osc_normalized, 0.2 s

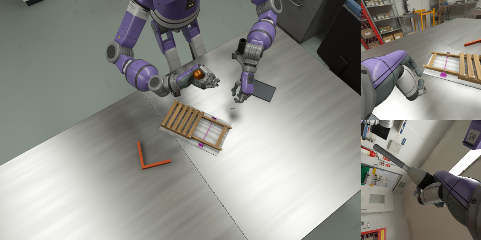R 540 -233 380, 95 27 15, -31 81 51, 0, tips 36 65 103, 20 37 70, 6 35 70, -9 32 64. L 500 -67 92, -10 -43 -90, -93 35 -6, 2, tips 18 -34 106, 18 -59 108, 6 -44 74, -10 -40 65. Base. Camera 899 -590 1100, -39 22 -89, 55 84 -3

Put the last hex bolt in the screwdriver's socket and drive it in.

[0.002, -0.101, 0.106, -0.002, 0.039, -0.043, 1.00, 0.000, 0.000, 0.000, 0.000, 0.000, 0.000, 0.000, 0.000, 0.000, 0.000, 0.000, 0.000, 0.042, 0.051, -0.141, 0.296, -0.141, -0.074, 0.94, 0.000, 0.000, 0.000, 0.000, 0.000, 0.000, 0.000, 0.000, 0.000, 0.000, 0.000, 0.000, 0.000, 0.000, 0.000]
